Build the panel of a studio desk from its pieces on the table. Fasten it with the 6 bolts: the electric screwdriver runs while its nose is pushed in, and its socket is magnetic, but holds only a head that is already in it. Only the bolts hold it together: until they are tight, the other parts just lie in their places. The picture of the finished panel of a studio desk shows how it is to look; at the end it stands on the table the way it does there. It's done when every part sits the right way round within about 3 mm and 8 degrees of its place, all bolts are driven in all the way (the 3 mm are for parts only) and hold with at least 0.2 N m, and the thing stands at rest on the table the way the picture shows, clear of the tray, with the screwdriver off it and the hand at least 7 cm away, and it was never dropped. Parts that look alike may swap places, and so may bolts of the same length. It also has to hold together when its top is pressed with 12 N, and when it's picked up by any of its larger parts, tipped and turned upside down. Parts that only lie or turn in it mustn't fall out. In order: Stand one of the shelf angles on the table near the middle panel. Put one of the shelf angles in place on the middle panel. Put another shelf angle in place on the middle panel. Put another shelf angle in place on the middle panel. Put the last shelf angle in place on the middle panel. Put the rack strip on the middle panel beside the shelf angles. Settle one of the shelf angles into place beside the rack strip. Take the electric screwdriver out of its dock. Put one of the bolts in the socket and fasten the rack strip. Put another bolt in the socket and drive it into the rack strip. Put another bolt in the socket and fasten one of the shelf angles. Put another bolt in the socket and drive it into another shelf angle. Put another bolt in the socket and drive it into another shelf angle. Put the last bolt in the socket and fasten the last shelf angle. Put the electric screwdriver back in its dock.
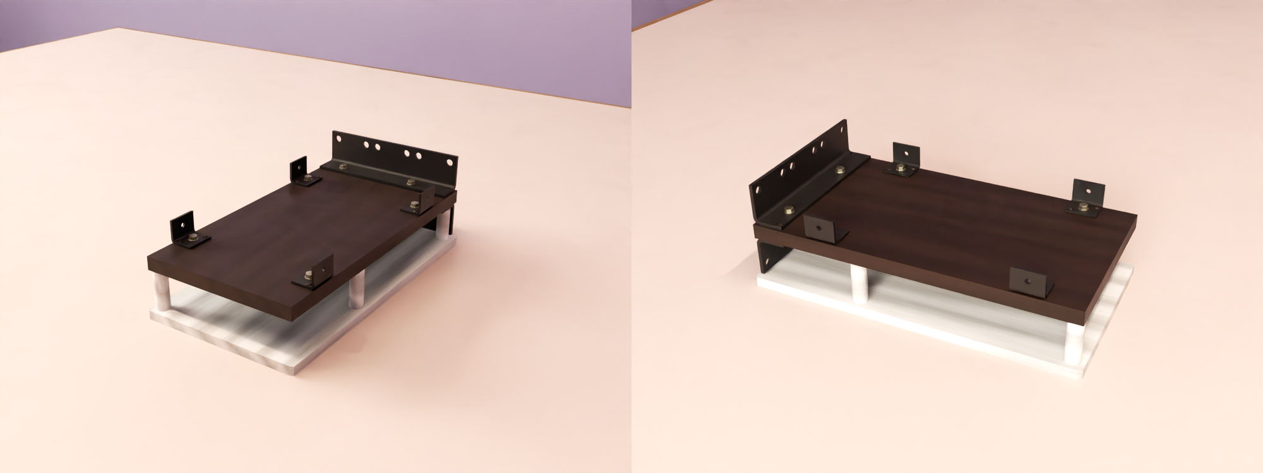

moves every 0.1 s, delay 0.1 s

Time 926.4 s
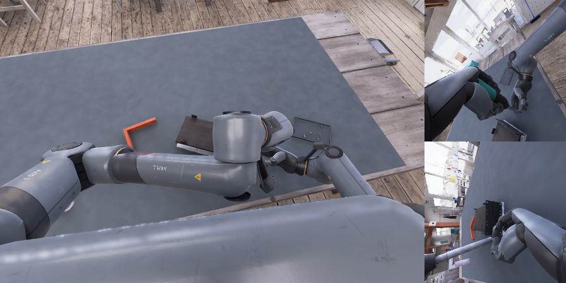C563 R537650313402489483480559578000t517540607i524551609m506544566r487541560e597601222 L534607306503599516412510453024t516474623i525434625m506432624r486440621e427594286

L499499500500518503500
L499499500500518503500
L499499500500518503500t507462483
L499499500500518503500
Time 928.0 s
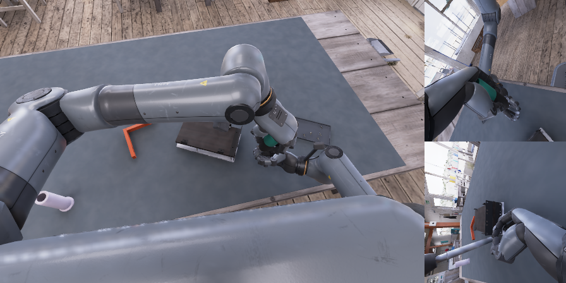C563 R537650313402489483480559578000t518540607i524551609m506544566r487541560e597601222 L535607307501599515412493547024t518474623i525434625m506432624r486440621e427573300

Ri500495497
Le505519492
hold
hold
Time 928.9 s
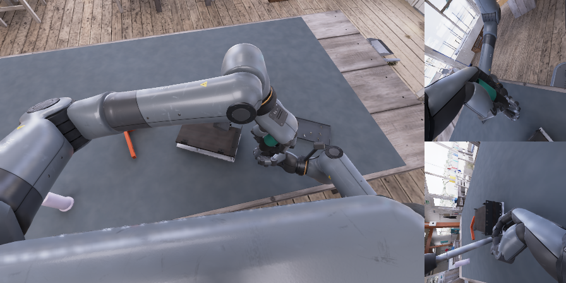C563 R537650313402489483480559578000t518540607i524551609m506544567r487542559e597601222 L535607307501599515412493547024t517474623i525434625m506432624r486440621e428578298

Rm500500502r500499502
Rm500500502
Ri500498499m500500502r500500502 L500497500
Rm500500502 L500490500t507463484
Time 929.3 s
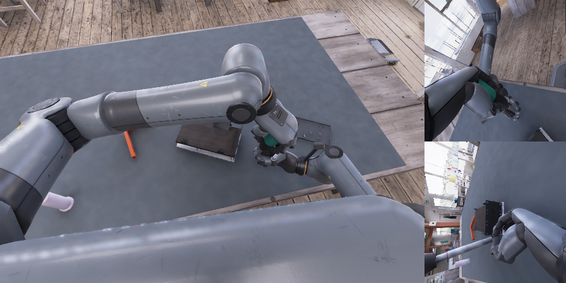C563 R537650313402489483480559578000t518539607i524551609m506544569r487541561e597601222 L535607307501599515412493547024t515474623i525434625m506431624r486440621e428578298

L500485499
L500487499
L499492499
Rm500500501r500499501 L499497499
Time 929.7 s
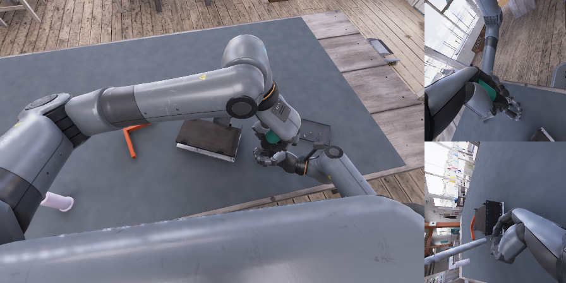C563 R536650313402489483480559578000t518539607i524551609m506544571r487541563e597601222 L535602307501599515412493547024t516474623i525434625m506432624r486440621e429576300

L500500499
Rt500500501 L500501500
hold
hold
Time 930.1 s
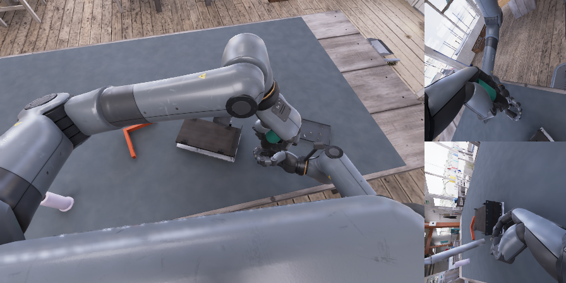C563 R537650313402489483480559578000t518539607i524551609m506544572r487540564e597601222 L535603307501599515412493547024t516474623i525434625m506432624r486440621e429576299

Rt500501500
hold
hold
hold
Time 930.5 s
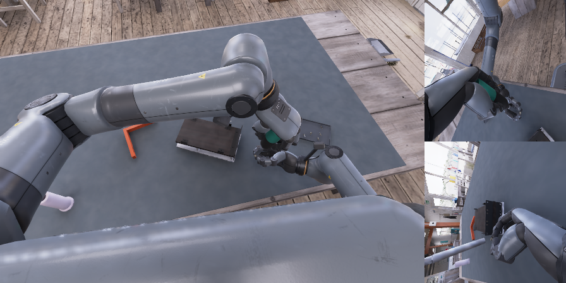C563 R537650313402489483480559578000t518539608i524551610m506544572r487540564e597601222 L535603307501599515412493547024t516474623i525434625m506432624r486440621e429576299

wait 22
Rt500502499i500497498
Rt501504498i500496497m500500498r500501498
Rm500500497r500500497
Rt501503499m500500497r500500497
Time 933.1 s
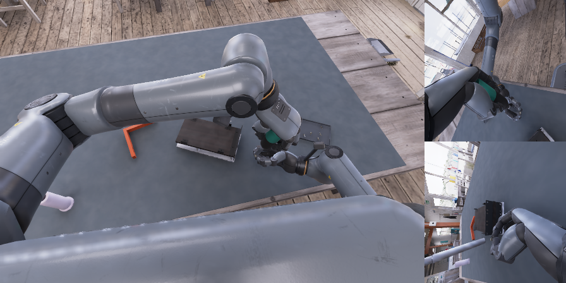C563 R537650313402489483480559578000t517540607i524551609m506544571r487541563e597601222 L535603307501599515412493547024t516474623i525434625m506432624r486440621e429576299

Rm500500497r500501498
Rr500501498
Rm500500498
hold
L500499500500494499500
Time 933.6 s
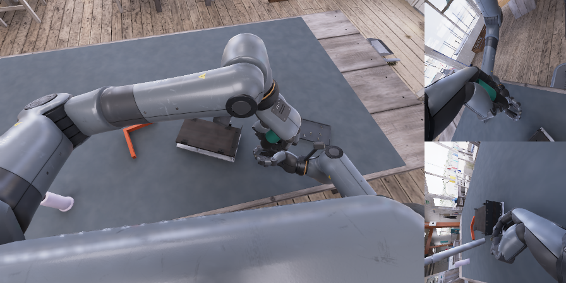C563 R537650313402489483480559578000t517540607i524551609m506544567r487541559e597601222 L535603307501599515412493547024t516474623i525434625m506432624r486440621e429576299

L501499502499487499500
L501499504498483499500
L500498504498483498500
L500498504498483498500
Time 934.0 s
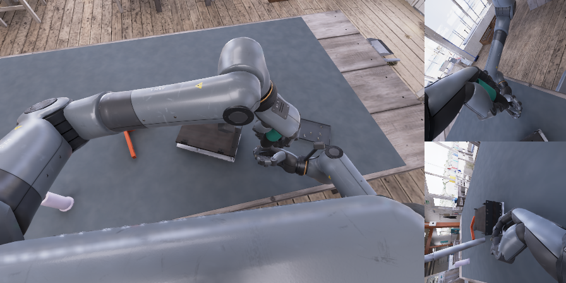C563 R537650313402489483480559578000t517540607i524551609m506544566r487541559e597601222 L535603308499599513403496526024t516474623i525434625m506432624r486440621e427579298

L499498504498483498500
L501498504498483499500
Ri500495497 L501499504498482499500t507462483
L500499503499482498500
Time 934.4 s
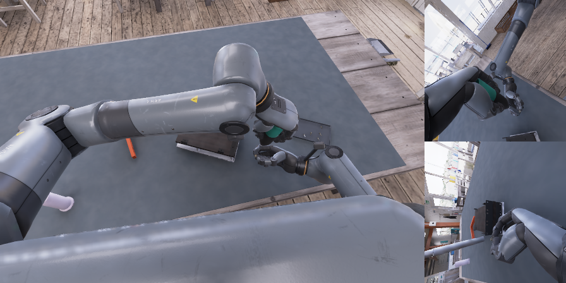C563 R537650313402489483480559578000t517540607i524551609m506544566r487541559e597601222 L535603310498600509400498499024t517474623i525434625m506432624r486440621e426582296

L500499503499483498500
L501498504498483499500
L501498504498483499500
L501499503499483499500
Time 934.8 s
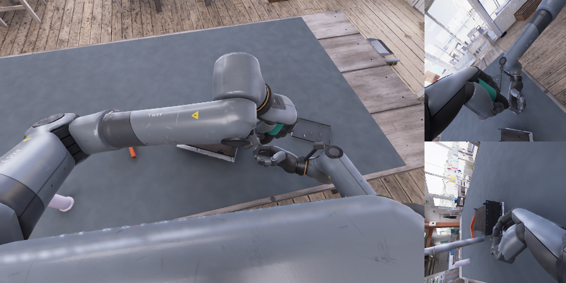C563 R537650313402489483480559578000t517540607i524550610m506544566r487541559e597601222 L535602312498600506404500473024t518474623i525434625m506432624r486440621e427585294

L499499504498483498500
L499499505498483498500t505462484m499516494
L500498504499483499500m499516494
L500499505498483499500
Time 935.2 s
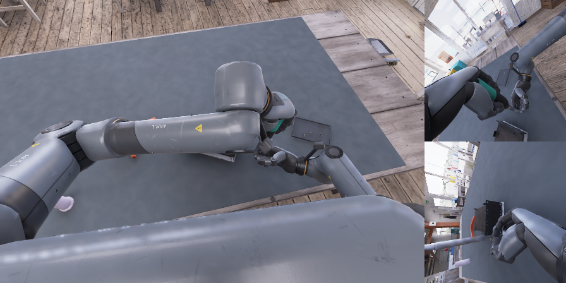C563 R537650313402489483480559578000t517540607i524550610m506544566r487541559e597601222 L534603313500600502414501449024t518474623i525434625m506432624r486440621e430588292

L501499504498482499500
L500499503499482499500m499516493
L499499503499483498500m499516493
L500500504498486499500m499516493
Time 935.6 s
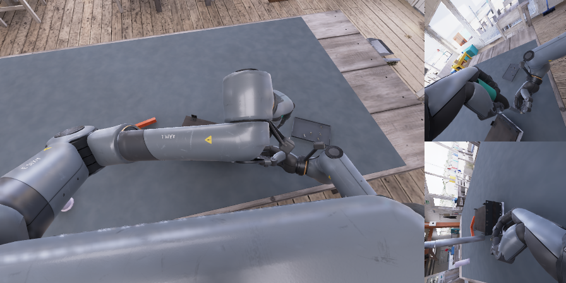C563 R536650313402489483480559578000t517540607i524550610m506544566r487541559e597601222 L534603315502600500431501428024t518474623i525434625m506432624r486440621e433591290

L500502502499491499500
L500502501500495500500
L500500500
hold
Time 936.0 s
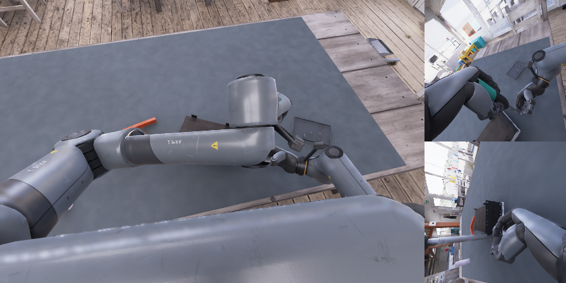C563 R537650313402489483480559578000t517540607i524550610m506544566r487541559e597601222 L534604315502600499438500422024t518474623i525434625m506432624r486440621e435592290

hold
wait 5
Lt504462484
hold
hold
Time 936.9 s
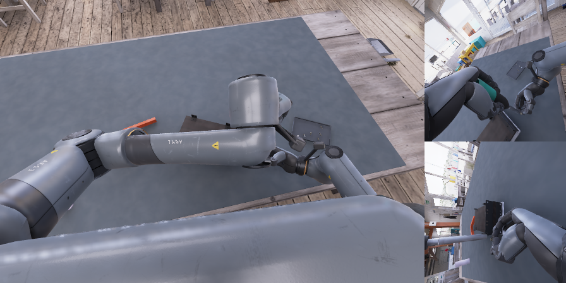C563 R537650313402489483480559578000t517540607i524550610m506544566r487541559e597601222 L534604315502600499438500422024t517474623i525434625m506432624r486440621e435592290

hold
Ri500495496
hold
Lt507462484
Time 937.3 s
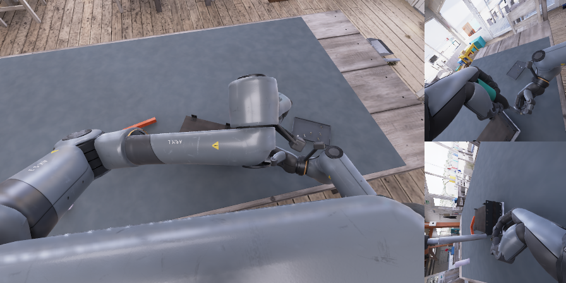C563 R537650313402489483480559578000t517540607i524550609m506544566r487541559e597601222 L534604315502600499438500422024t515474623i525435625m506432624r486440621e435592290

hold
hold
Lm499516493
Lm499516493
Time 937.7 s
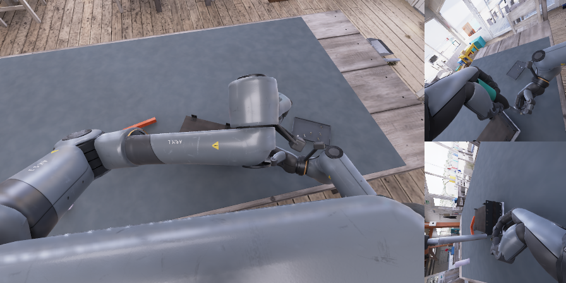C563 R537650313402489483480559578000t517540607i524550609m506544566r487541559e597601222 L534604315502600499438500422024t516474623i525435625m506432624r486440621e435592290

Lm499516493
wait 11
Lm499516493
Lm499516493
hold
hold
L500499499
L500500497
L501501496
Rt501502500 L501502496
L501501497
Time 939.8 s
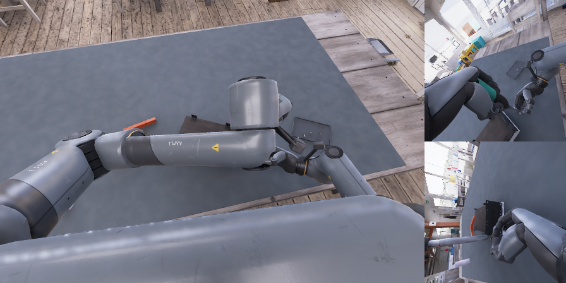C563 R537650313402489483480559578000t517540607i524550609m506544566r487541559e597601222 L534604314502600499438500422024t516474623i525435625m506432624r486440621e435593289

L501501497
L501501497
L500501498
hold
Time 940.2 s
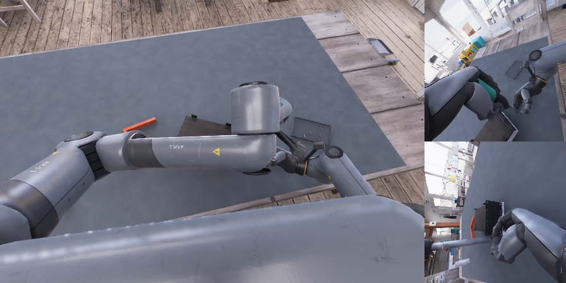C563 R537650313402489483480559578000t517540607i524550609m506544566r487541559e597601222 L535605313502600499438500422024t516474623i525435625m506432624r486440621e436593289

L500501500m499516494
L500501500m499516494
L500501499m499516493
L500501499m499516493
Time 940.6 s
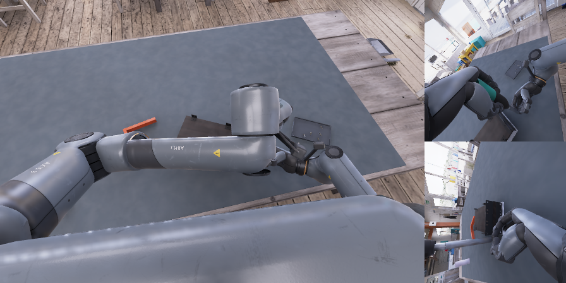C563 R537650313402489483480559578000t517540607i524550609m506544566r487541559e597601222 L535606313502600499438500422024t516474623i525435625m506432624r486440621e435593289

L499501500m499516493
L499501500m499516493
L499502500m499516493
L500502500m499516493
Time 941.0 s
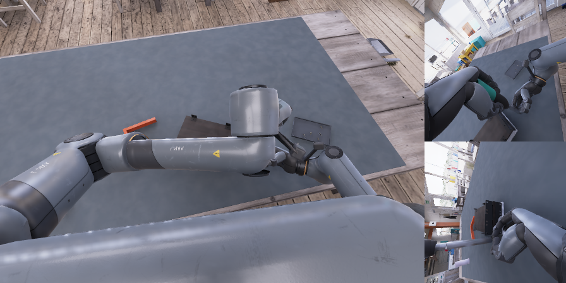C563 R537650313402489483480559578000t517540607i524551610m506544566r487541559e597601222 L535607313502600499438500422024t516474623i525435625m506432624r486440621e435593289

L500498500t507462484m499516494
Lm499516494
Lm499516494
hold
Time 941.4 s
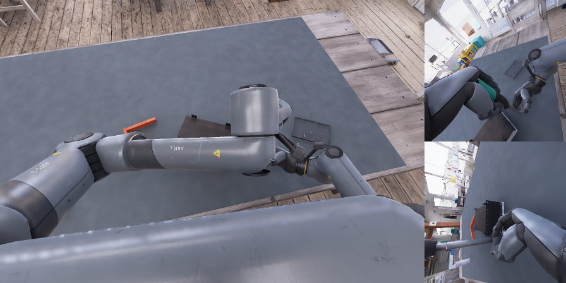C563 R536650313402489483480559578000t517540607i524551610m506544566r487541559e597601222 L535606313502600499438500422024t518474623i525435625m506432624r486440621e435593289

hold
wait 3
Lt505462483
L499499500500505500500
L499499500500512500500m499515494
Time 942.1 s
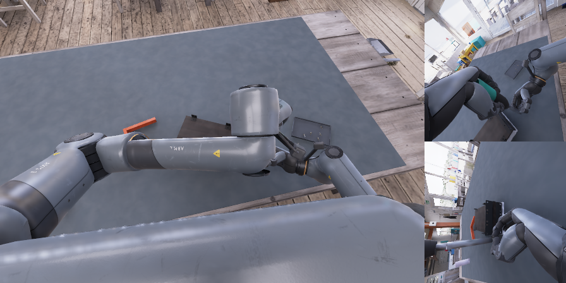C563 R537650313402489483480559578000t517540607i524551610m506544566r487541559e597601222 L535607313502600499437500422024t518474623i525435625m506432624r486440621e435593289

L500499500500517500500m499515494
L499499500500518500500m499515494
L498499500500518499500t505462484m499516494
L498500501499518499500m499516494
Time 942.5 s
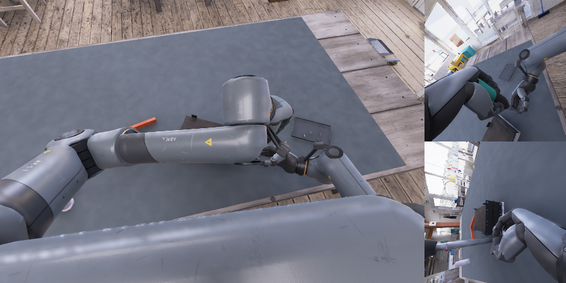C563 R537650313402489483480559578000t517540607i524551610m506544566r487541559e597601222 L535607313501600498420500440024t518474623i525435625m506432624r486440621e430591290

L499499501499518500500
L500499500500519500500m499516493
L500499500500518500500m499516493
L499499499500518500500m499516493
